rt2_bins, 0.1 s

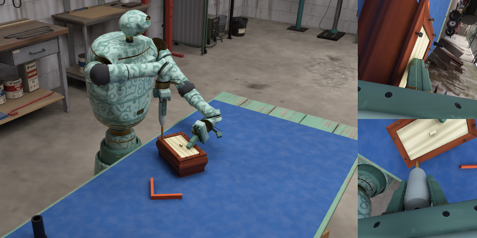R 434 -176 257, 0 0 -100, 76 -65 0, 37. L 575 -157 106, -8 -91 -40, -3 -40 92, 0. Base. Camera 1437 -1563 1087, -49 74 -45, 83 56 2

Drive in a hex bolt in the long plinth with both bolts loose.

0 128 128 128 128 128 128 193 128 128 128 128 128 128 255 128 128 128
